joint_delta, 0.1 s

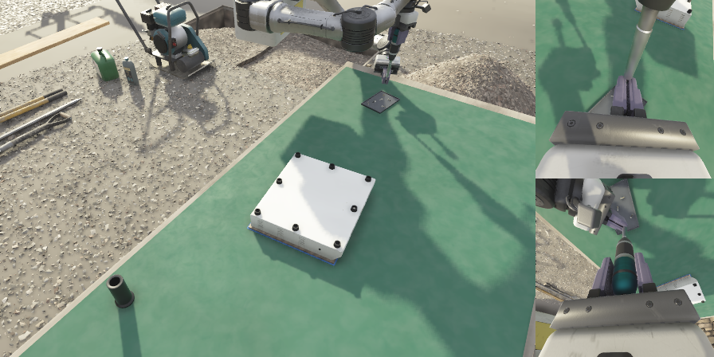R joints 92 9 -84 91 93 -96 22, 489 50 288, -1 0 -100, 87 -50 -1, 31. L joints 26 36 -43 108 88 -42 134, 484 65 113, 25 -91 -34, -97 -26 0, 2. Torso joints 308. Base. Camera 667 -1350 878, -32 63 -70, 89 45 -1

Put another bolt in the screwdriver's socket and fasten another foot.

R500500500500500500520469 L500500500500500500500498 B500500500
